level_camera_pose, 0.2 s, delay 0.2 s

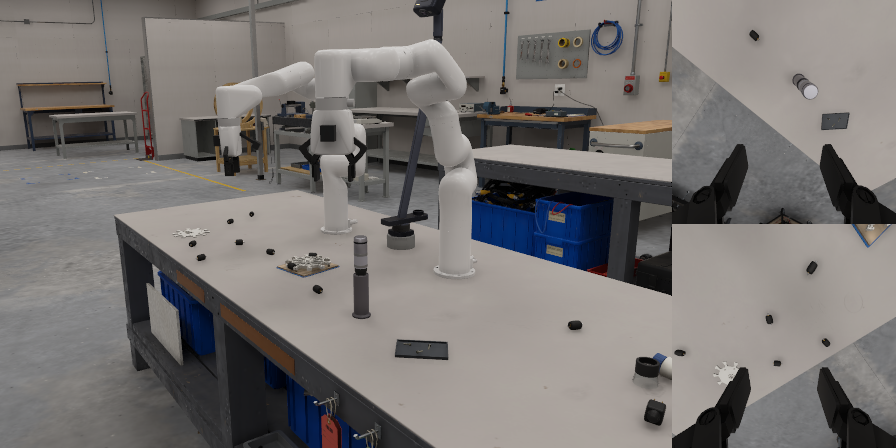R -369 294 2052, 0 100 0, -10 0 -100, 70. L -10 216 1387, 0 100 0, 98 0 -22, 75. Camera 1344, -1 24 97, 100 2 0
R408574763500600500490500400070 L497554597500600500598500478075

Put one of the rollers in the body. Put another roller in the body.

R397583784500600500466500406066 L515560579500600500600500505070
